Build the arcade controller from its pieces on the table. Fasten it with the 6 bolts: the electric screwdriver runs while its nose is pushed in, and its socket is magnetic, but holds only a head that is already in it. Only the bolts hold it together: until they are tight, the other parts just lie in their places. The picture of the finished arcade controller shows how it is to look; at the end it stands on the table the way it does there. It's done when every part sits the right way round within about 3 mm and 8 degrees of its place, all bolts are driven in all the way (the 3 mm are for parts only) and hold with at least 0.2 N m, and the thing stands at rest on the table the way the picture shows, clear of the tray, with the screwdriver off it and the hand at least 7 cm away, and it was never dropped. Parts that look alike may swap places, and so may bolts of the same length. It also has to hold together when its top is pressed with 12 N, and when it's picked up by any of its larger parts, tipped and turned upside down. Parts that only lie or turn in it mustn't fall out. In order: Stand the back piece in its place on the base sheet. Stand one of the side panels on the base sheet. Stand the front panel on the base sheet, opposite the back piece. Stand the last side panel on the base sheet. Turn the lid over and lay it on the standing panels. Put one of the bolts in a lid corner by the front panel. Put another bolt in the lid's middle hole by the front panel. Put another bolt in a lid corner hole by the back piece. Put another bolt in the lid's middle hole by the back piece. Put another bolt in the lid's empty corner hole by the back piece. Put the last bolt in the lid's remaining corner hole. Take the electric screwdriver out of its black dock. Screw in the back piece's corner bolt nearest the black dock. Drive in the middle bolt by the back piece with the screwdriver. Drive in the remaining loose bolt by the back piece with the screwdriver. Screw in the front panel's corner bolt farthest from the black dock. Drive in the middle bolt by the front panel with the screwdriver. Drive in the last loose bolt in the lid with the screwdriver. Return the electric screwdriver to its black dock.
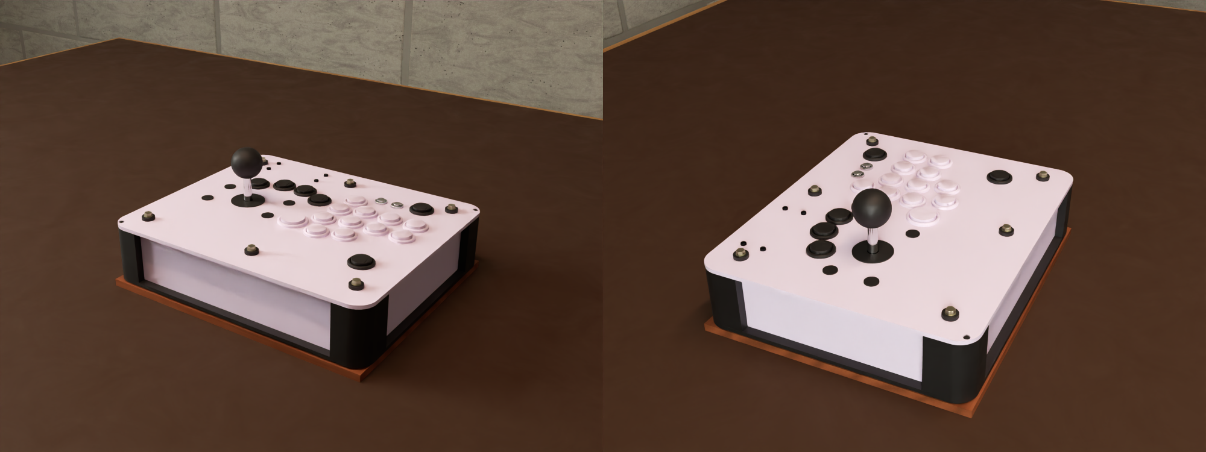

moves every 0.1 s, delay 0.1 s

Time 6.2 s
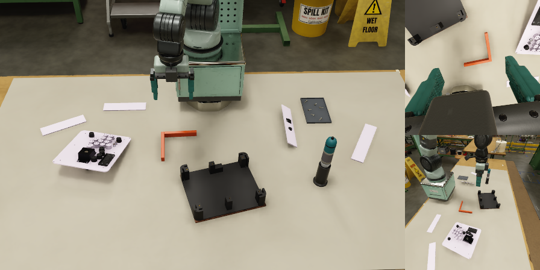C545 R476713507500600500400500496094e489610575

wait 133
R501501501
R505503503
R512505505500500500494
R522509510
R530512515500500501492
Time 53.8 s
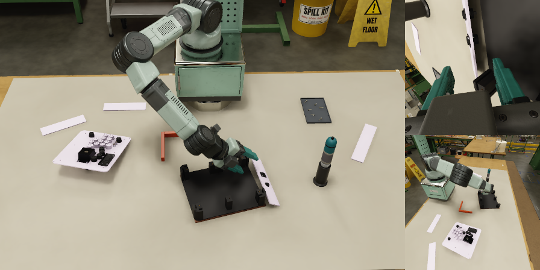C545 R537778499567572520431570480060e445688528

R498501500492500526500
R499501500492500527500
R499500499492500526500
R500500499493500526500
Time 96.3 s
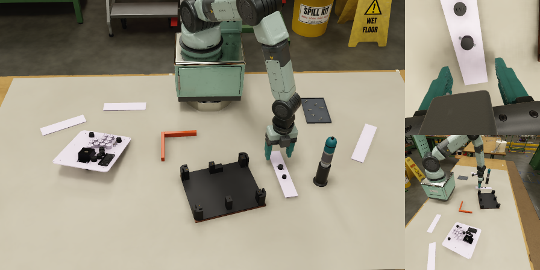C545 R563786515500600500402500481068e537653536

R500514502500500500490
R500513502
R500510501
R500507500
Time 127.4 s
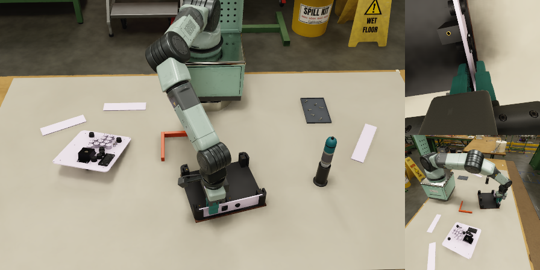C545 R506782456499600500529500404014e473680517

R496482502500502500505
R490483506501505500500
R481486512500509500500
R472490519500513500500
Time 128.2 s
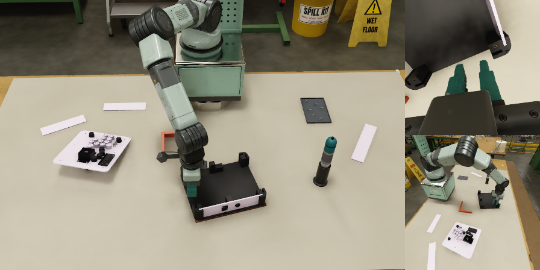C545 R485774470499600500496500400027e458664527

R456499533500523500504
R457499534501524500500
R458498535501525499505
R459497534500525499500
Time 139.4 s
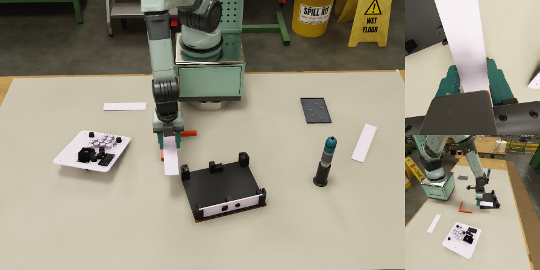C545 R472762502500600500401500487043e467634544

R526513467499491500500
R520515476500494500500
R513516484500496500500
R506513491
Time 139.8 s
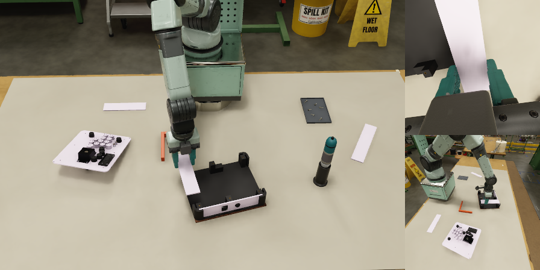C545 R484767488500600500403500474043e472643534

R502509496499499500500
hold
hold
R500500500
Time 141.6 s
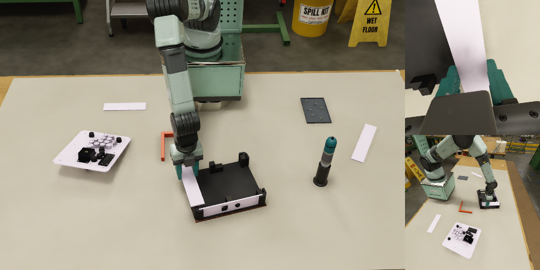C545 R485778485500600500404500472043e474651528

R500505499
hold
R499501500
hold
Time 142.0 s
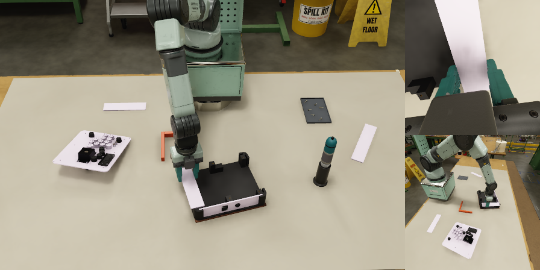C545 R485779485500600500404500472043e474651528

hold
hold
hold
R500502500500499500517
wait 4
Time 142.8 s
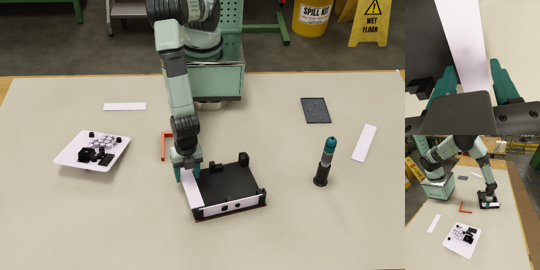C545 R485779485500600500404500471059e474652528

hold
R500499501501500498500
R500499500501500496500
R500500500503500491500
R501500500504500486500
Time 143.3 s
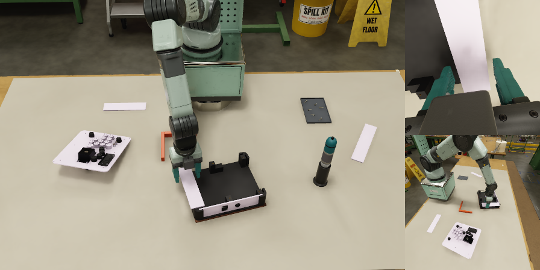C545 R485779485503600501404503471060e471652528

R499500500506501481500
R500499500507500477500
R500499500507500475496
R500498499507500474500e450549515
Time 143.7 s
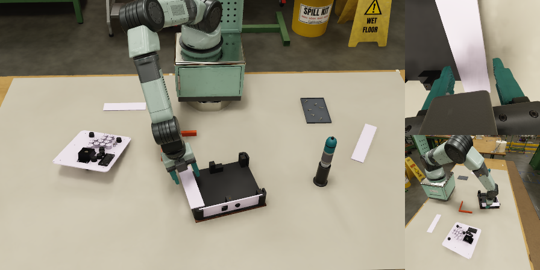C545 R485779485527596509408528473060e452662532

R500499500508500473493
R499499500508500472500
R500499500507500473494
R500500499508500474500
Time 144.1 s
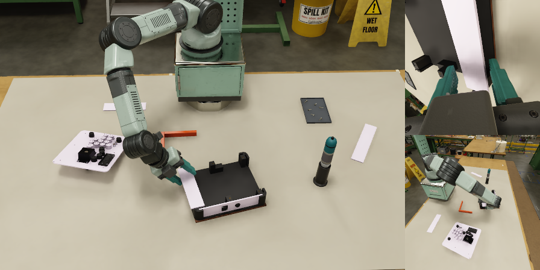C545 R485778485560578518426563478049e435683537

R501500500508500473492
R501500500508500474500
R501501501508500475495
R502500500507500479500
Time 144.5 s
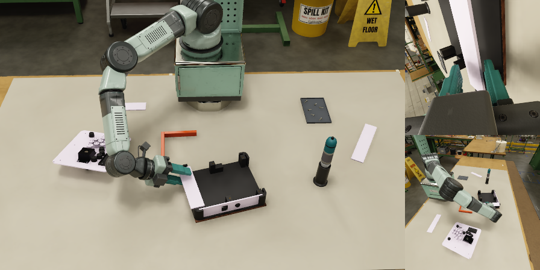C545 R485778485584547525455588486035e432705538

R501500500505500484500
R500500500503500488500
R500500501502500493470
hold
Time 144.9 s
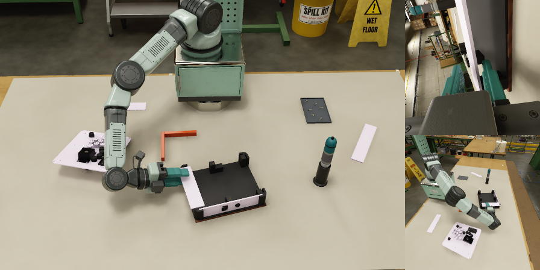C545 R485778485593523528478597493030e437720537

hold
hold
R500501500
hold
R500501500500500500500
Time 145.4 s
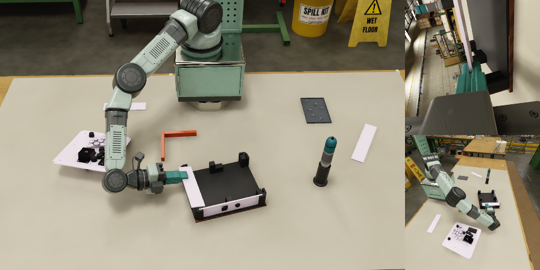C545 R485778485594521528480598494003e438721537

hold
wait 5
R500500500
R500497500
R501493500
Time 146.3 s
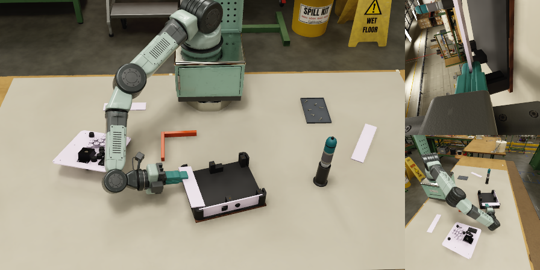C545 R485778485594520528481598494003e438721537

R502488501500500501500
R504484501500499504500
R511481502500498509500
R519480505500496514500
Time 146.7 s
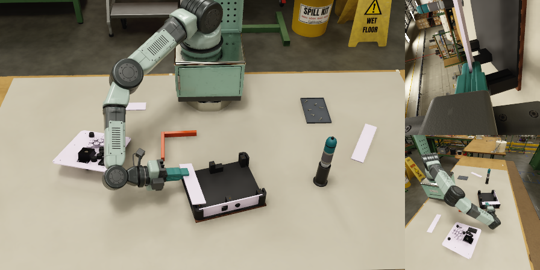C545 R486773485593523528478597494003e435716538

R529482508499495520500
R536485510498495526500e507435493
R541487513496495530500
R540489514495495531500
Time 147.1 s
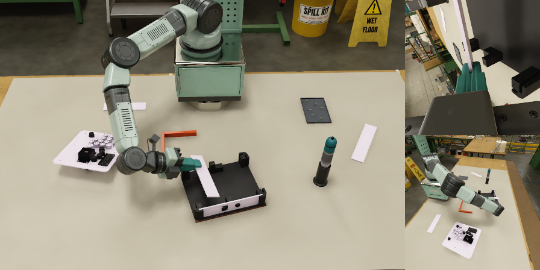C545 R498766488582547533453588491003e435694536

R541491515493496531500
R541493514491497531500
R543495514489497531500
R541498513487498530500
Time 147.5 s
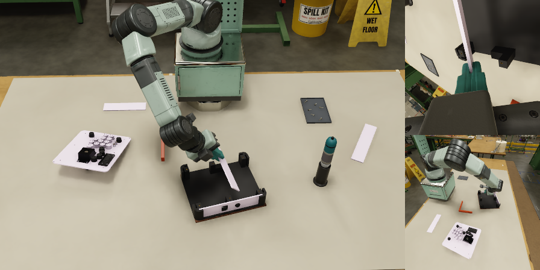C545 R517762495546584529417552478003e460657530

R539501513486499528500
R536504511485499525500
R530507509487499520500
R523509506490499514500
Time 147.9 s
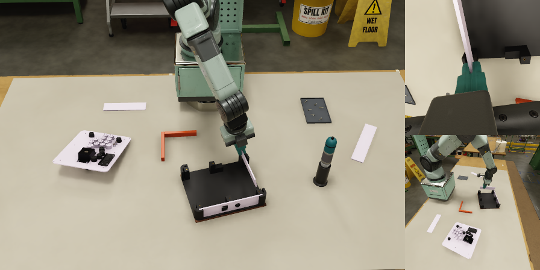C545 R532763500510599511405513470003e496641532

R514510504493499508500
R506510502496500504500e517503499
R501509500
R500506500
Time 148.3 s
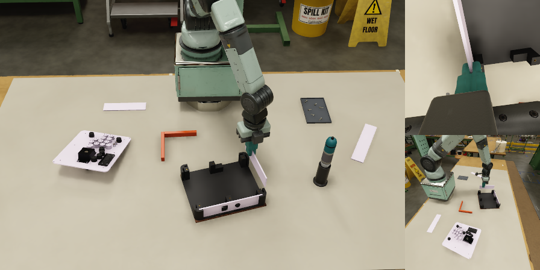C545 R537767501499600503405500469003e506641533

R500503500
hold
hold
hold
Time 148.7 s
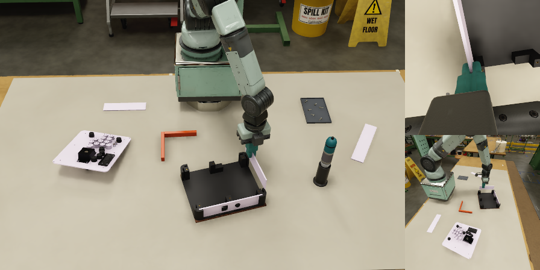C545 R537769501499600503405500469003e506642532

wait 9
R500501500
R500503500
R499505500501500501500
R500505500
R500505500502500500500
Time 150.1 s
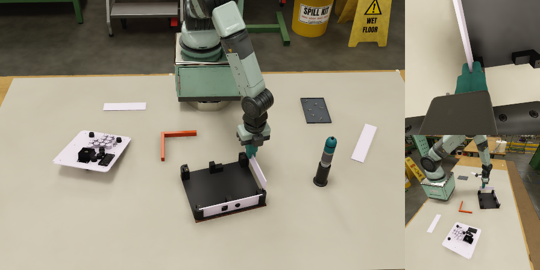C545 R537770501498600503405499469003e506643532

R500504500
R500503500501500500500
R500503500501499501500
R500504500502500501500
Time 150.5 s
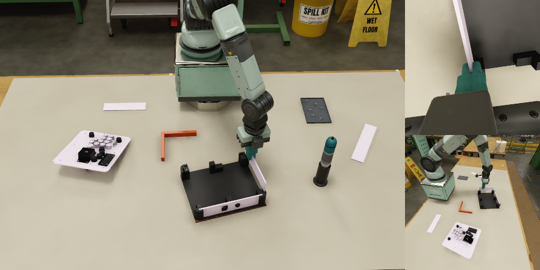C545 R537771501499600504405500469003e506644530

R499504500
R499503500502502501500
hold
R498502501501502501500
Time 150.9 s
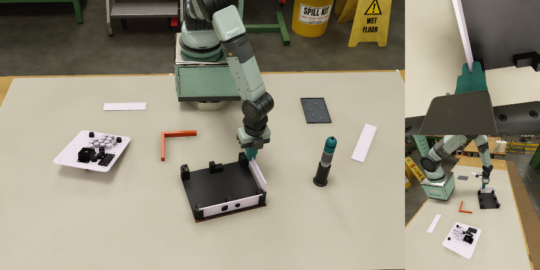C545 R537772501498600504405500470003e507645530

R498502501501502500500
R499502501502503500500
hold
R500501499500502501500
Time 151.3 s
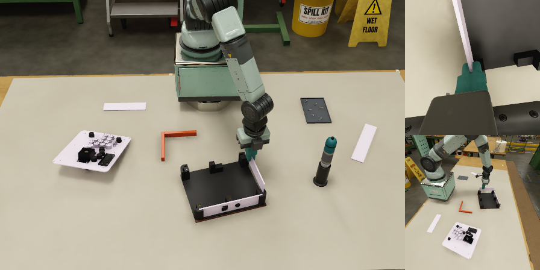C545 R537773501499600506404500473003e506645530

R500502499499501501500
R500502499
R500502499499500500500
R501502499499500500500
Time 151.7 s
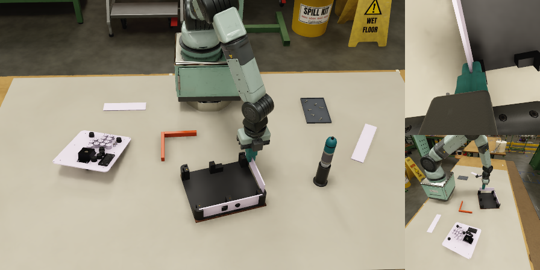C545 R537773501498600505404500473003e507646529

R501502499498500499500
hold
R501503499
hold
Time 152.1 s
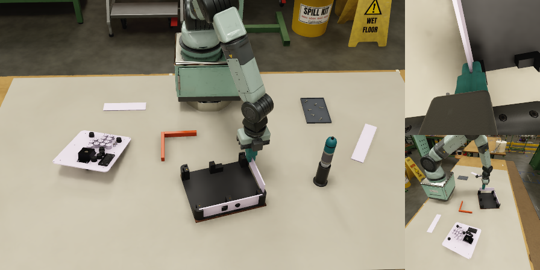C545 R537773501499600504404500473003e507646530

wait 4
R501502499498500500500
R501501499
R500501499498500499500
R500502499498499499500
R500502498
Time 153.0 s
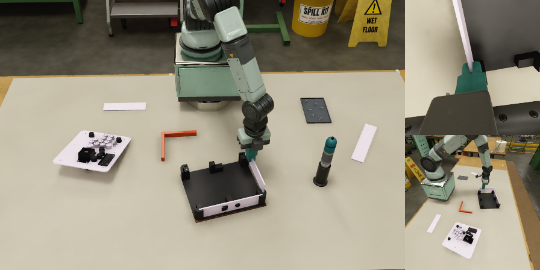C545 R537773501499600504404500473003e508645530

hold
R499501498499499500500
hold
R499502498499499500500
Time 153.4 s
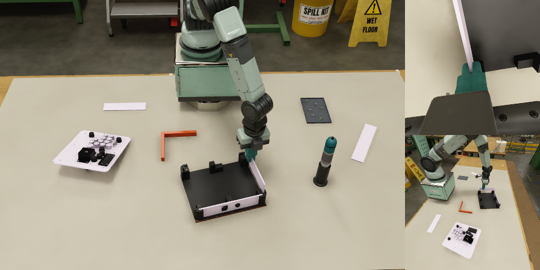C545 R537773501499600503404500471003e507645530

R500501498499499500500
R499501498
R499501498499499500500
R500501499
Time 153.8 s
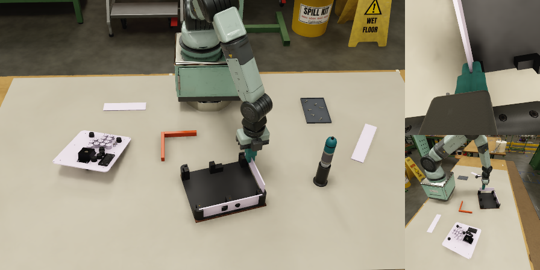C545 R537774501499600503404500471003e507645530

R501501499499500500500
hold
hold
R500499499499500500500
hold
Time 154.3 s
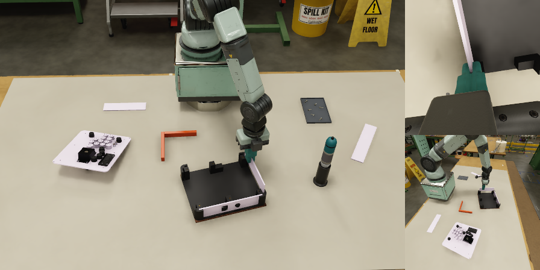C545 R537774501499600502404500471003e508645530

hold
Re517496506
R501501499
R501503500
R500505500498500500500
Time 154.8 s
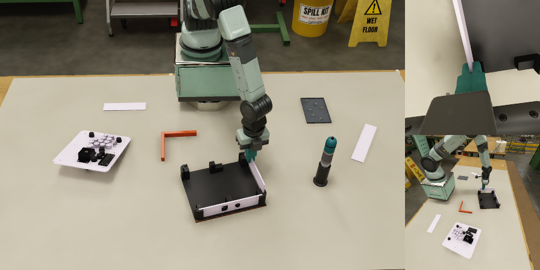C545 R537774501499600502404500471003e512645531

R500506500
R500506500
R501506500
R501506500
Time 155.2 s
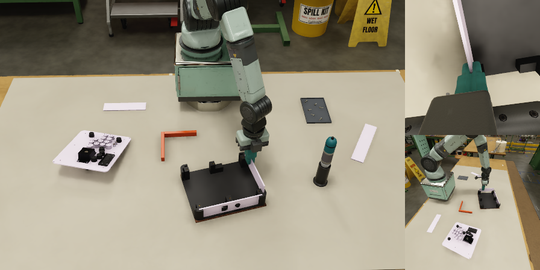C545 R537777501499600500404499471003e514646531

R501506500
R500506499
R500506499
R500506499
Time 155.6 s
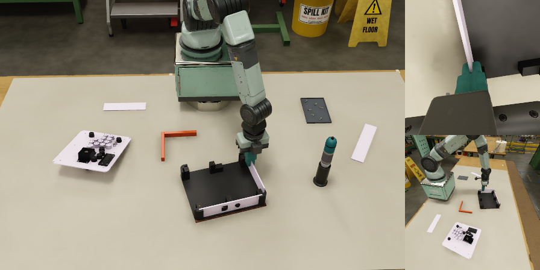C545 R537779501499600500404499471003e515647530

R500505500
R500505500
R500505500
R500506500
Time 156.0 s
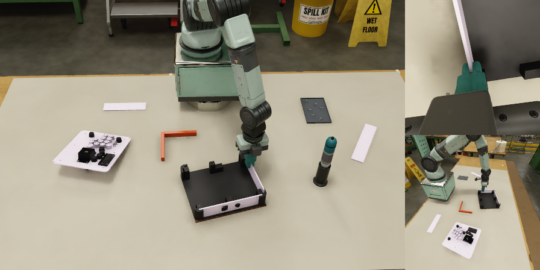C545 R537781501499600500404499471003e515649529

R500506500
R500506500
R500505499
R500503499
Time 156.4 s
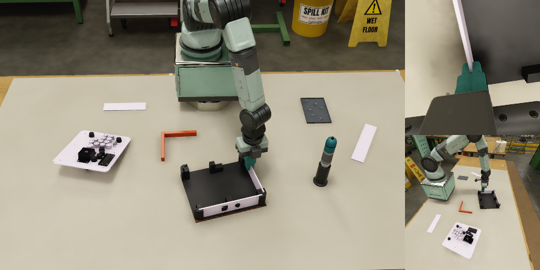C545 R537784501499600500404499471003e516651528

R500503499
R500500500
hold
hold
hold
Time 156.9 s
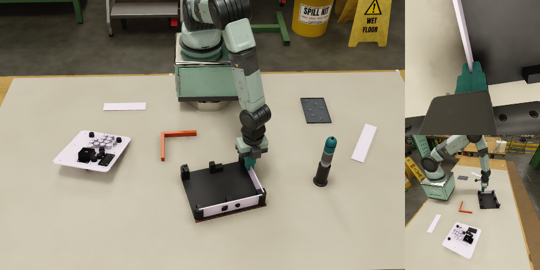C545 R537784501499600501404499471003e516651528

hold
hold
R500500500500500500514
R500500499500500500511
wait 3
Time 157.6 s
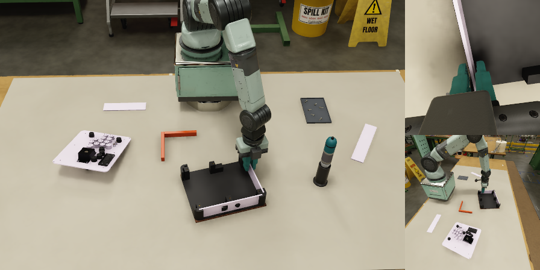C545 R537784500499600501404499471014e516651528

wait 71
R500498500
R500495500
R500491500
R500486500500500500506
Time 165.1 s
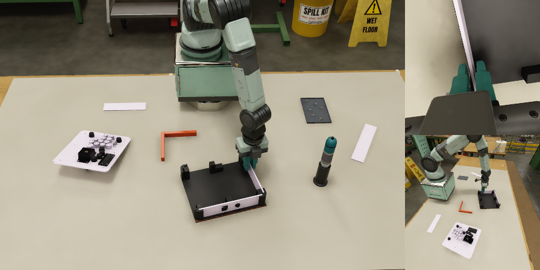C545 R537783500499600501404499471014e516651528

R502482503500497500500
R505480507500493500515
R511481514500486500500
R517484518500479500508
